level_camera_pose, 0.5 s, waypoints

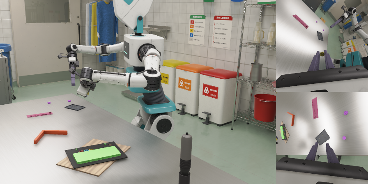R -434 493 1971, 11 85 -52, -17 53 83, 34. L -277 442 1569, -17 55 82, 37 -73 57, 20. Base. Camera 1400, 0 27 96, 100 -1 0
R392623743511585448483553583034 L431611642483555582537427557020 B500500500

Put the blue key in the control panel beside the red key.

R381644756500600498480502598034 L440622610489585552563465569014
